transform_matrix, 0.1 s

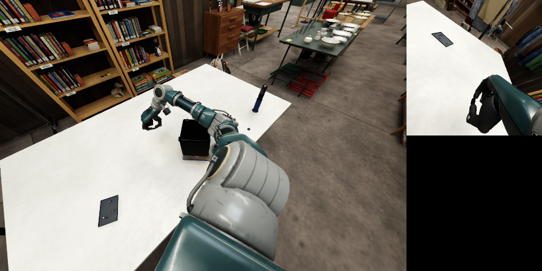R 545 -390 145, 1 -1 -100, 63 77 0, 6, tips 17 30 106, 18 59 108, 6 43 70, -10 41 62, -22 39 57. Base. Head -64 52. Camera 86 -73 714, 27 -55 -79, -90 -44 0
matrix: -0.772 0.635 0.012 0.545 0.635 0.773 -0.008 -0.390 -0.014 0.001 -1.000 0.145; gripper: 0.006; thumb: 0.017 0.030 0.106; index: 0.018 0.059 0.108; middle: 0.006 0.043 0.070; ring: -0.010 0.041 0.062; little: -0.022 0.039 0.057
base: 0.000 0.000 0.000
head: -1.114 0.909

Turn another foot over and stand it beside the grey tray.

matrix: -0.801 0.593 -0.076 0.556 0.592 0.805 0.046 -0.345 0.088 -0.008 -0.996 0.133; gripper: 0.004; thumb: 0.017 0.031 0.105; index: 0.018 0.057 0.107; middle: 0.006 0.043 0.071; little: -0.021 0.039 0.058
